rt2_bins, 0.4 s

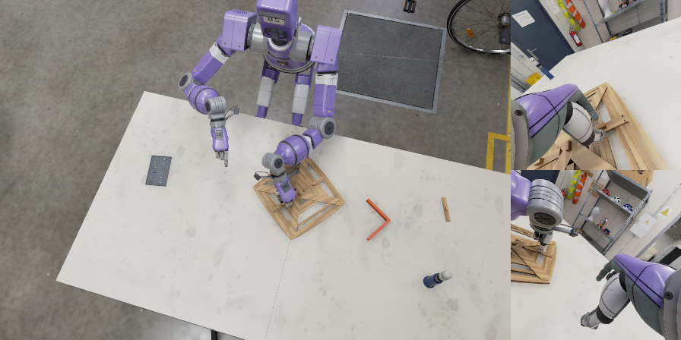R 559 -121 162, 24 9 -97, 91 33 26, 49, tips 15 3 124, 15 90 125, 6 44 74, -10 40 66. L 658 156 41, 8 0 -100, -63 -78 -5, 11, tips 15 -28 125, 15 -66 126, 6 -43 74, -10 -40 66. Base. Camera 1219 242 1689, -38 -13 -92, -26 96 -3

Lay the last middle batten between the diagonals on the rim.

0 128 128 128 128 128 128 126 128 128 128 128 128 128 128 128 128 128 128 128 128 128 138 128 128 128 225 128 128 128 128 128 128 128 128 128 128 128 128 128 128 128
